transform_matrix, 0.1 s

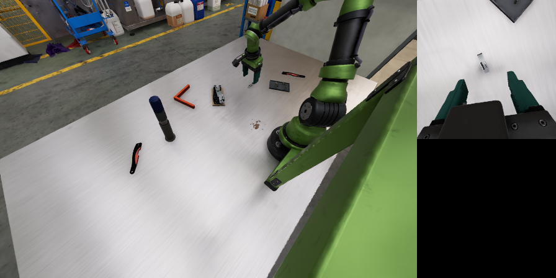R 361 -199 73, -5 -25 -97, -98 17 0, 70. Camera 29 451 532, 38 -38 -84, -70 -71 0
matrix: -0.168 -0.985 -0.048 0.361 -0.952 0.175 -0.251 -0.199 0.256 0.003 -0.967 0.073; gripper: 0.070

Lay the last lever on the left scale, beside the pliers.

matrix: -0.191 -0.981 -0.029 0.361 -0.952 0.192 -0.239 -0.200 0.240 -0.018 -0.971 0.073
